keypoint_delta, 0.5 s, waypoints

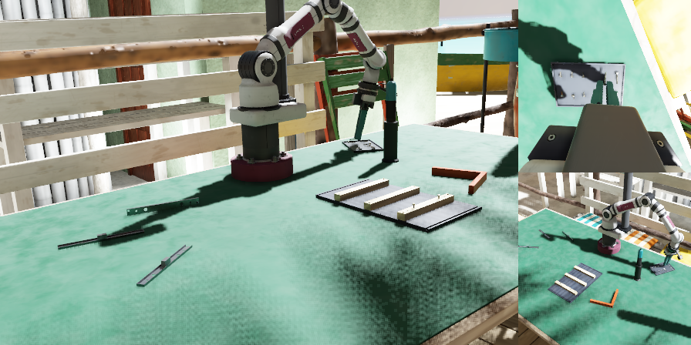R 304 364 1738, -22 98 -1, -4 0 100, 6. Camera 396, -1 26 96, 100 5 0

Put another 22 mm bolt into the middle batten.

R560453455525501489535505476
